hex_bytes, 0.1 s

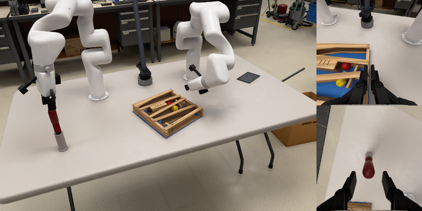R -492 571 956, -11 99 -9, -66 0 76, 58. L 147 699 1294, -51 54 67, 79 0 61, 6. Camera 833, -2 53 85, 100 4 0

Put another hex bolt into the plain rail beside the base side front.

80280280080080080158F7D87EB85B7F182180BFFF
